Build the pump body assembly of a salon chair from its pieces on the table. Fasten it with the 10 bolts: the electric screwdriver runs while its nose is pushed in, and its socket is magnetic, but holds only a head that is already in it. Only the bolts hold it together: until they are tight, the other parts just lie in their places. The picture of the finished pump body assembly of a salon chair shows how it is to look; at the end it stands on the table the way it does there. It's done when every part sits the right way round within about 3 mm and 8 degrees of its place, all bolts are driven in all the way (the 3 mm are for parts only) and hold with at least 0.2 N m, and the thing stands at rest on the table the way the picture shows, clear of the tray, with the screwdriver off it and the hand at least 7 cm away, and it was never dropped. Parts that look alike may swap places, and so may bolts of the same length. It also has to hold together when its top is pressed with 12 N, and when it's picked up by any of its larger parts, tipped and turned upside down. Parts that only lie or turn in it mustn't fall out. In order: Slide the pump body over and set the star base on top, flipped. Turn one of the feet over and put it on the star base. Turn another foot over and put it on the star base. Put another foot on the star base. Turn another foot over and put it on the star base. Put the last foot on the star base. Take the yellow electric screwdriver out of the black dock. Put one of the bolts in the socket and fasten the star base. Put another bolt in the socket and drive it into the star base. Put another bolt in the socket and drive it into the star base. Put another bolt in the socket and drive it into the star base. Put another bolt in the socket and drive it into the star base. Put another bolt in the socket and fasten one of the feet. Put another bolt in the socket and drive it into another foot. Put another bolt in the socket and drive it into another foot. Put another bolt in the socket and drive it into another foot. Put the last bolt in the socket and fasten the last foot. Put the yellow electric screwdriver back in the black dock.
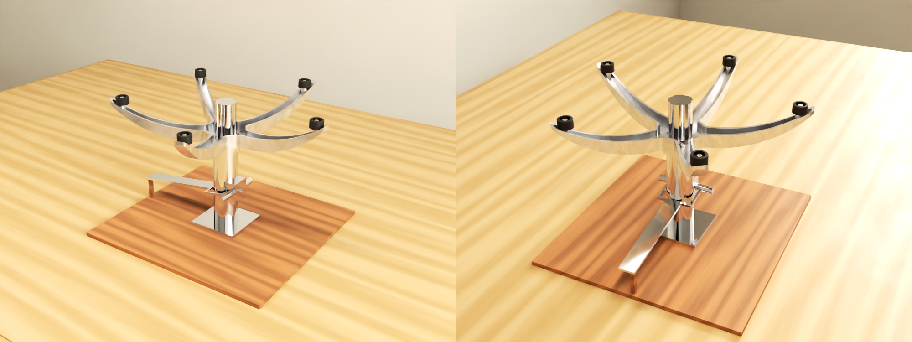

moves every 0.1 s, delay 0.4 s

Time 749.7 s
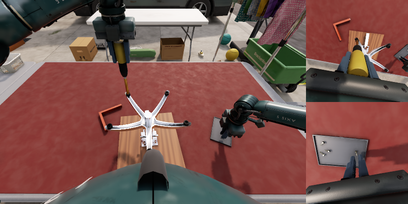C548 R586645325501600500490500401009e625558270 L476563352500600499600500499034e421527306 E500547

hold
hold
hold
hold
hold
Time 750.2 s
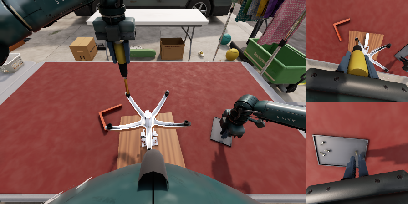C548 R586645325501600500490500401009e625558270 L476563352500600499600500499034e421527305 E500547

hold
L500504501
hold
hold
hold
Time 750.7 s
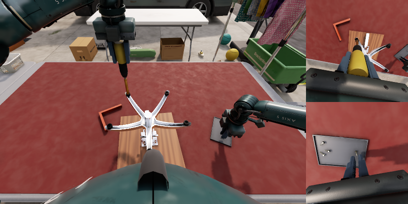C548 R586645325501600500490500401009e625558270 L476563352500600499600500499034e421527305 E500547

hold
hold
hold
hold
L500504501
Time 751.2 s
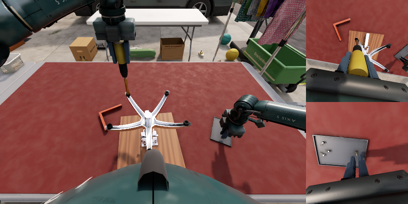C548 R586645325501600500490500401009e625558270 L476564352500600499600500499034e421528306 E500547

hold
hold
hold
hold
hold
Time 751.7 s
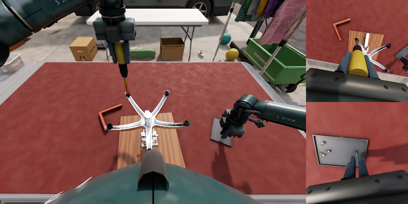C548 R586645325501600500490500401009e625558270 L476564352500600499600500499034e421528306 E500547

hold
hold
hold
L500504500
hold
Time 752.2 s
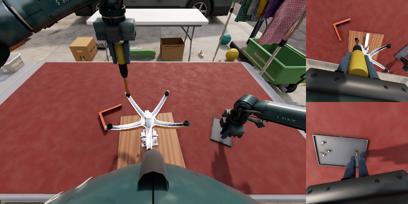C548 R586645325501600500490500401009e625558270 L476564352500600499600500499034e421528306 E500547

hold
hold
L500503501
hold
Le500511502
